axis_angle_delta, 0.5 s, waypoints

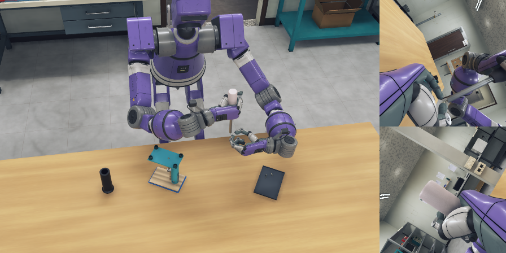R 441 138 389, -80 58 14, 60 80 5, 0, tips 35 63 103, 20 37 69, 5 36 69, -9 32 63. L 481 125 216, -72 -67 18, -66 74 13, 2, tips 18 -34 106, 18 -60 108, 6 -44 71, -10 -40 65. Base. Camera 1502 -246 1362, -68 13 -72, 17 99 3

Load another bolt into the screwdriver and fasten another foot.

right position: 1.0 -12.1 -3.0; rotation: -0.63 -0.47 -0.62 5.8; thumb: -0.1 0.2 -0.1; index: 0.2 0.9 -1.3; middle: 0.0 0.9 -1.2; ring: -0.1 0.9 -0.8
left position: 0.5 -0.7 -4.7; rotation: 0.93 0.36 -0.09 30.6; gripper: 0.2; thumb: 0.0 0.0 0.0; index: 0.0 0.0 0.0; middle: 0.0 0.1 0.2; ring: 0.0 0.0 0.0
base: 0.0 0.0 0.0
